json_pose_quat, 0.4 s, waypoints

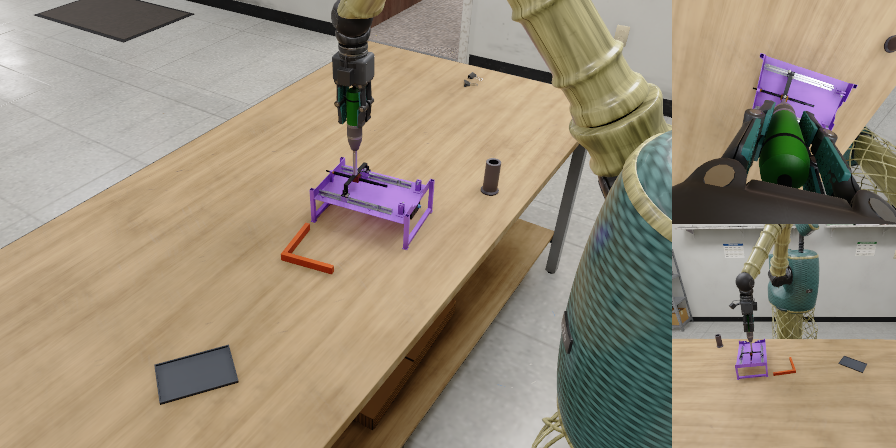R 586 -624 283, 0 -3 -100, -95 32 -1, 35. Base. Camera 414 646 946, 14 -78 -61, -99 -15 -3
{"arm": {"position": [0.586, -0.624, 0.283], "rotation": [0.009, 0.582, -0.813, 0.010], "gripper": 0.035}, "base": [0.000, 0.000, 0.000]}

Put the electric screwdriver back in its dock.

{"arm": {"position": [0.587, -0.624, 0.283], "rotation": [0.007, 0.582, -0.813, 0.010], "gripper": 0.025}, "base": [0.000, 0.000, 0.001]}
